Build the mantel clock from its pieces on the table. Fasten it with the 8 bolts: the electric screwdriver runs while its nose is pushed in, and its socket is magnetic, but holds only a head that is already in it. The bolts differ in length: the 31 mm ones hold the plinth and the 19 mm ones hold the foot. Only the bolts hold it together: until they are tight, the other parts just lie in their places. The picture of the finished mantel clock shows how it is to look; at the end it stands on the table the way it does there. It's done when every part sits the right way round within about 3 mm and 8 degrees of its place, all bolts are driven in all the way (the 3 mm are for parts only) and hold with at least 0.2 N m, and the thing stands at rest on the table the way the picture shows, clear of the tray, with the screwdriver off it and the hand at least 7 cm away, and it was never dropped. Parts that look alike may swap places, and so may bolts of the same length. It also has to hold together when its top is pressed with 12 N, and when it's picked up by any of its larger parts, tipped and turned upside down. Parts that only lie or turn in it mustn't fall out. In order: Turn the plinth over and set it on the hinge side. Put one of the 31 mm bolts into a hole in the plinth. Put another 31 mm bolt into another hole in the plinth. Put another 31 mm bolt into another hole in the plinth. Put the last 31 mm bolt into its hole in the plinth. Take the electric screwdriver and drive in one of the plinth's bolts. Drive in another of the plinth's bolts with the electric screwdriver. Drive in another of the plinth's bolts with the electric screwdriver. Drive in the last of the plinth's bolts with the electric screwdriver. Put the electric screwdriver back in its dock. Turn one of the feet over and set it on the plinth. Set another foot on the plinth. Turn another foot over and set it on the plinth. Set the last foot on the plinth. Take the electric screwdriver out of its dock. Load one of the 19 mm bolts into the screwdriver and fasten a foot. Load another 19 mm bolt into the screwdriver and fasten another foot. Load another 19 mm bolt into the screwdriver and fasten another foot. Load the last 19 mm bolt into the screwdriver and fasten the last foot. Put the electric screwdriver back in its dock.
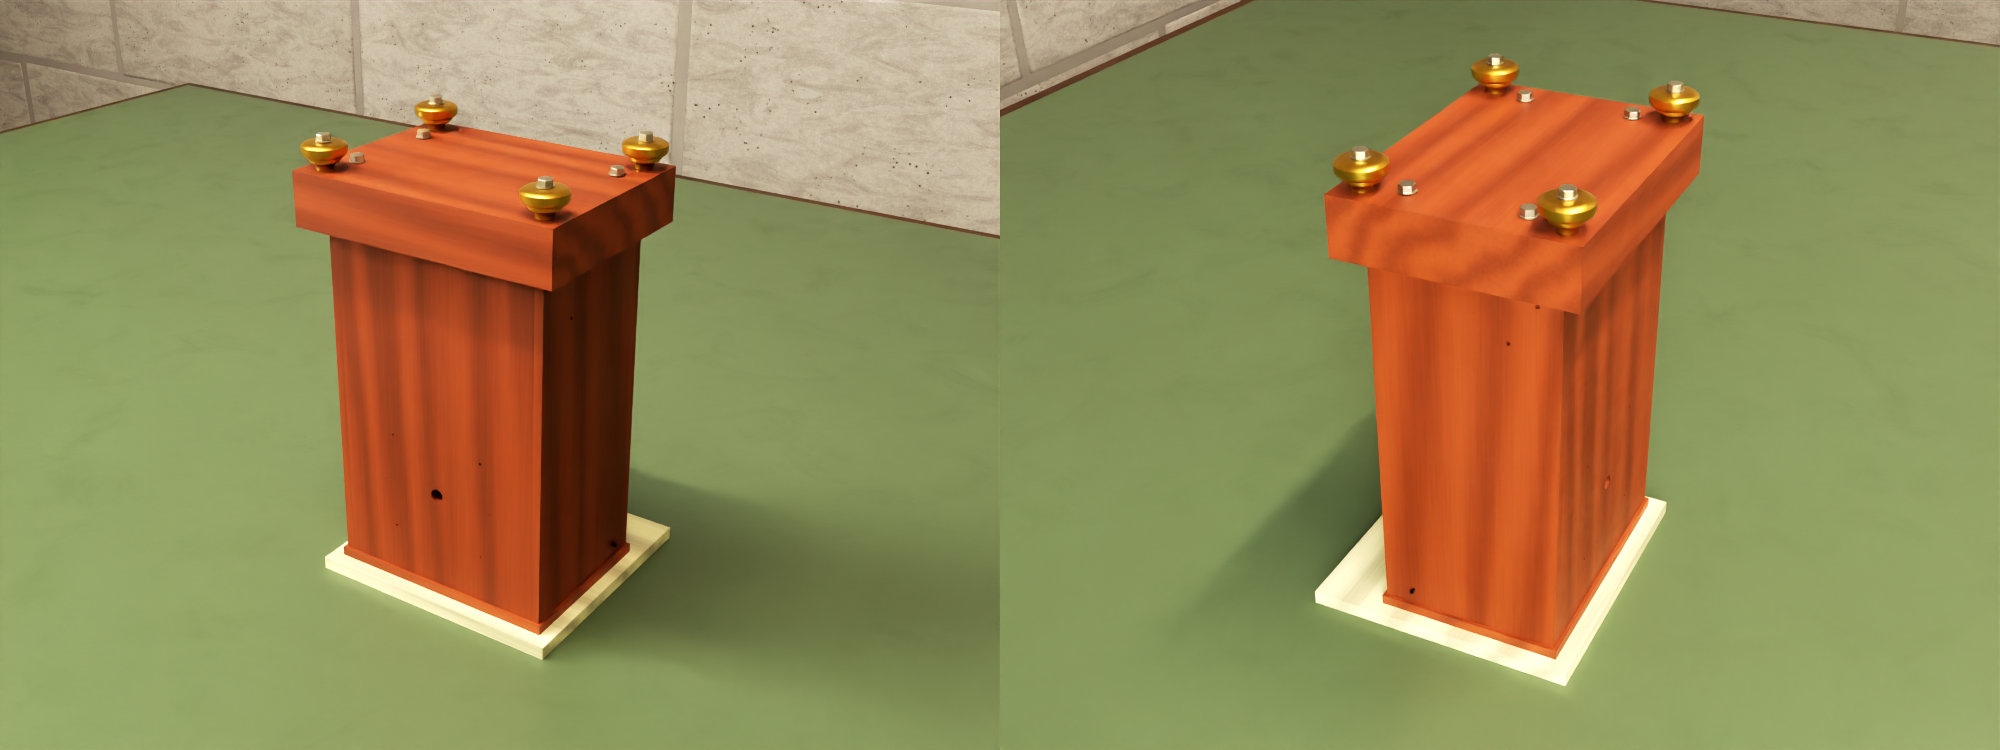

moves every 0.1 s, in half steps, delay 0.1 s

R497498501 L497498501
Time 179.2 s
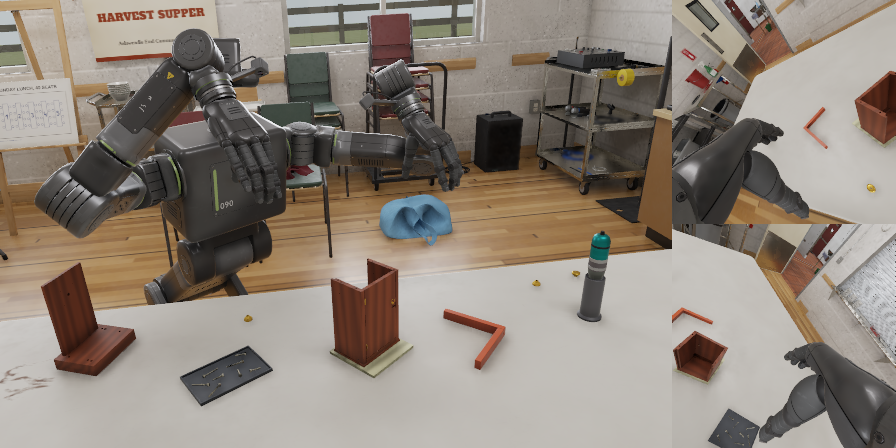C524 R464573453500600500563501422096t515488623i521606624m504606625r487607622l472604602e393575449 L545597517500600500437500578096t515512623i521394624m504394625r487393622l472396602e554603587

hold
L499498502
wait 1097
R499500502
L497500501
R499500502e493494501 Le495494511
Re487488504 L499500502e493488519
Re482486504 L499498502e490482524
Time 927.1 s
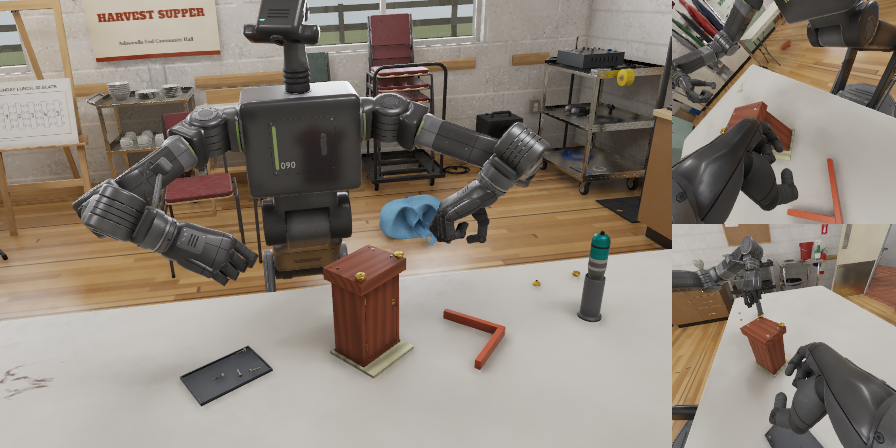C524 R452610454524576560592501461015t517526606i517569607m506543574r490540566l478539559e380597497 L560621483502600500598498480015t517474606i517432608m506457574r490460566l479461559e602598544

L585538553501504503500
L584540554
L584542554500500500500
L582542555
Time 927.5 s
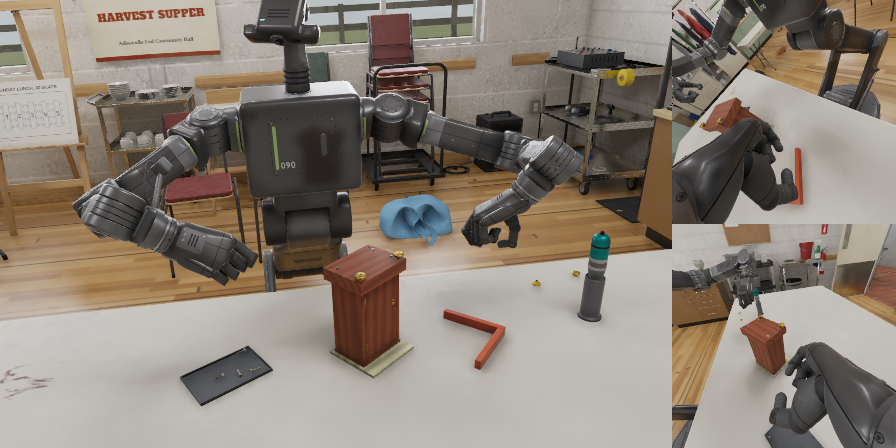C524 R452610454524576560592501461015t517526606i517569607m506543574r490540566l478539559e380597497 L578630494501600500598499478015t517474606i517431608m506457574r490460566l479461559e608596560

L584544556
L582548555
L578550553
L576554554
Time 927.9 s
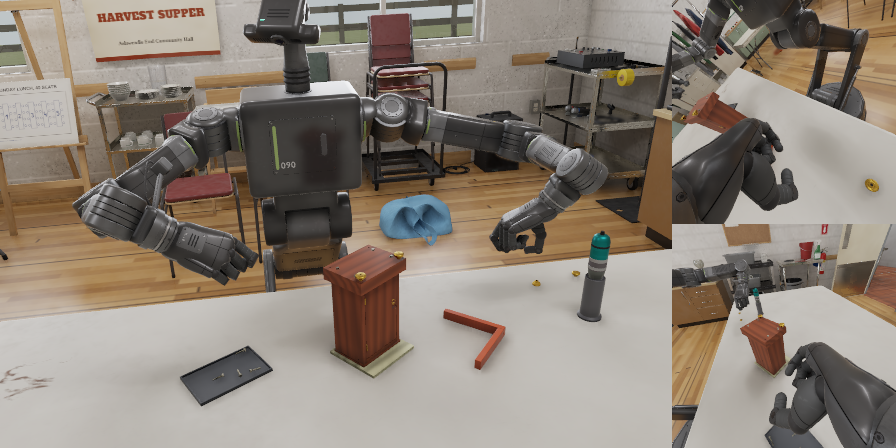C524 R452610454524576560592501461015t517526606i517569607m506543574r490540566l478539559e380597497 L596641506500600500598500478015t517474606i517431608m506457574r490460566l479461559e611592572

L572556553
L560558546
L544558541
L527552532
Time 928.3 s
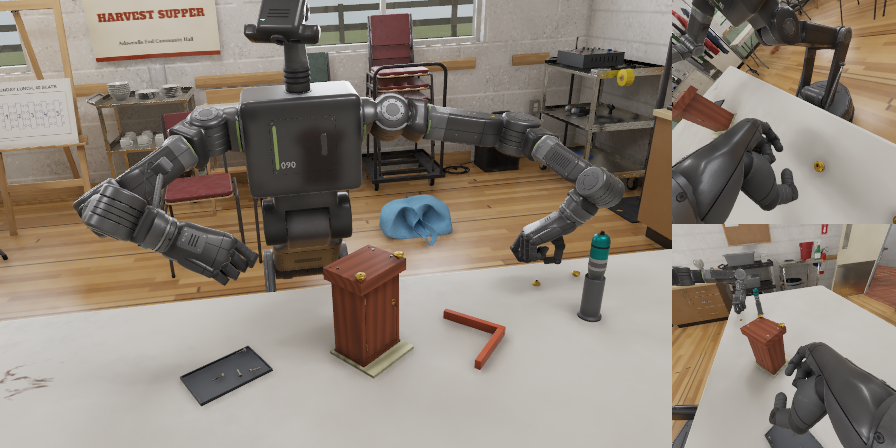C524 R452610454524576560592501461015t517526606i517569607m506543574r490540566l478539559e380597497 L609653515500600500598500478015t517474606i517431608m506457574r490460566l479461559e612591577

L511544519
L501530512
L499516506e501496498
L498504504
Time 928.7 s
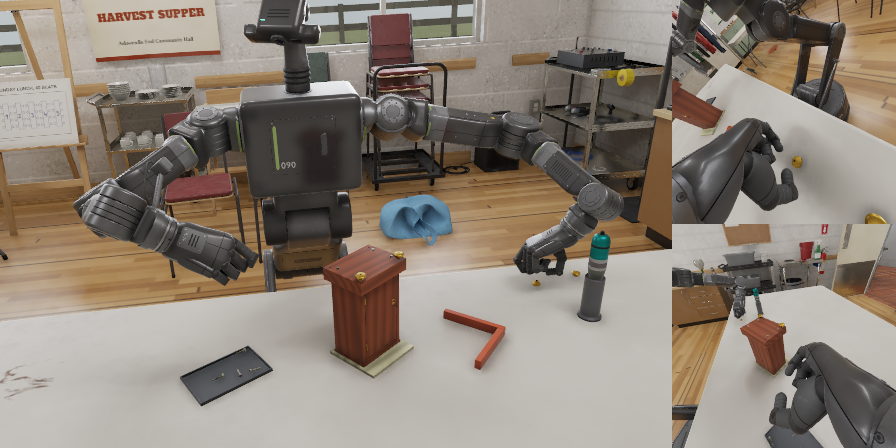C524 R452610454524576560592501461015t517526606i517569607m506543574r490540566l478539559e380597497 L612661519501600500598499478015t517474606i517431608m506457574r490460566l479461559e612592578

hold
hold
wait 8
L499500502
L498502504
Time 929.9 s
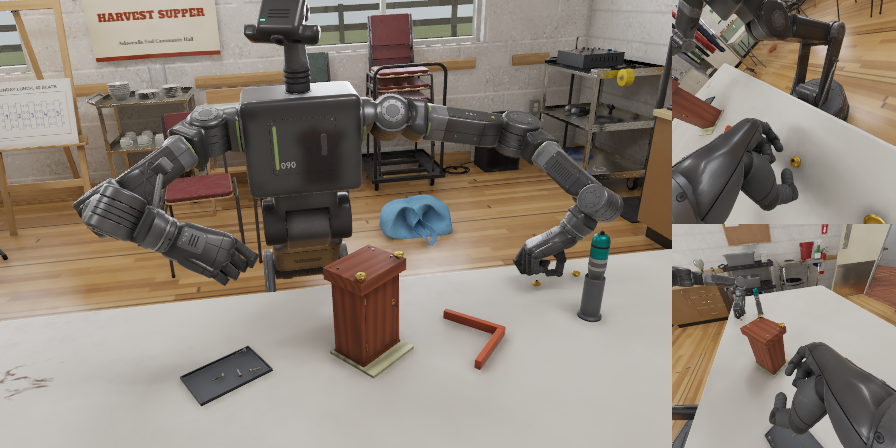C524 R452610454524576560592501461015t517526606i517569607m506543574r490540566l478539559e380597497 L612662519501600500598499478015t517474606i517431608m506457574r490460566l479461559e612591578

L497508505
L496514507
L498520508
L498522508
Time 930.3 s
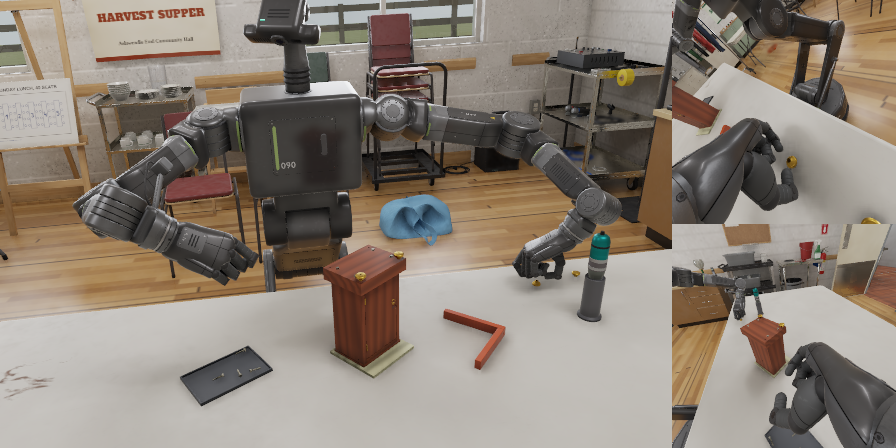C524 R452610454524576560592501461015t517526606i517569607m506543574r490540566l478539559e380597497 L612665520501600500598499478015t517474606i517431608m506457574r490460566l479461559e612591578

L497518505
L498510504
L499504502
hold
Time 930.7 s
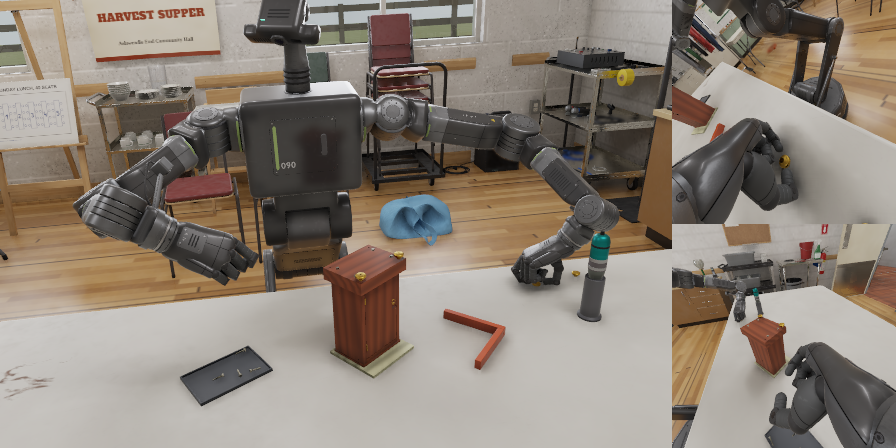C524 R452610454524576560592501461015t517526606i517569607m506543574r490540566l478539559e380597497 L612669520501600500598499478015t517474606i517431608m506457574r490460566l479461559e612593578

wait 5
L499498502
L499500502
L497502501
hold
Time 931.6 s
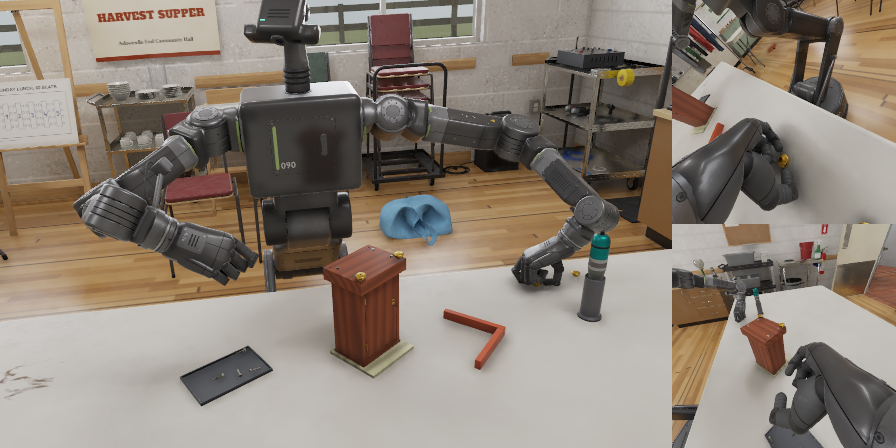C524 R452610454524576560592501461015t517526606i517569607m506543574r490540566l478539559e380597497 L612669520501600500598499478015t517474606i517432607m506457574r490460566l479461559e611593578

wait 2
L499500502t500498500i500501501
hold
Lt500496499i500503500m500500499r500500498l500499499
Lt501494498i501505498m500500497r500500497l500500497
Li501505498l501500497
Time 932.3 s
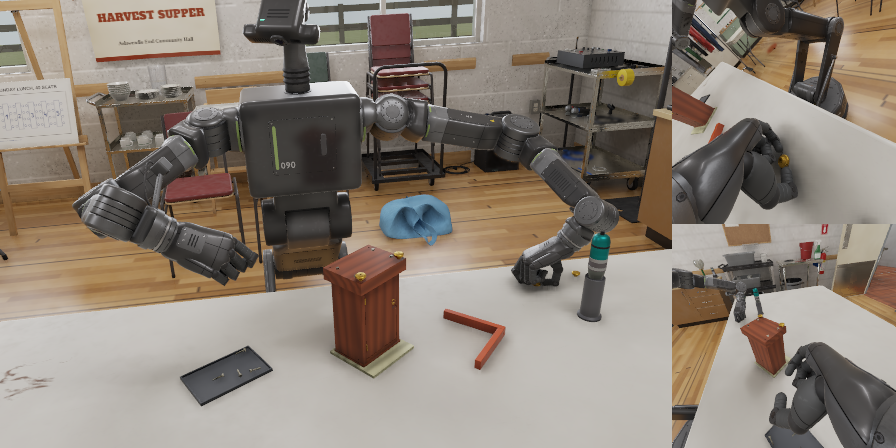C524 R452610454524576560592501461015t517526606i517569607m506543574r490540566l478539559e380597497 L611669520501600500598499478011t517471606i517434607m506457573r490460565l479461559e611593578

Lt501496499i501504499m500500497r500500497l501500497
L497498501m500500497r500500497l501499497
Lt500498500i500502500m500500497
L497500501t500498499i500502500m500500497r500500497l500500498
